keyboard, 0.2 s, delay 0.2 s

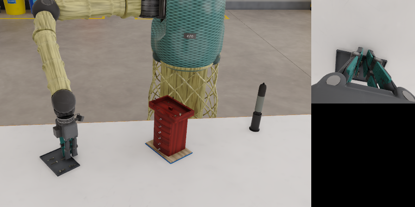R -319 828 1076, 0 100 0, 63 0 -78, 13. Base. Camera 854, 1 49 87, 100 -3 0

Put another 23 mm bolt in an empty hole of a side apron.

> d1 f2 w1
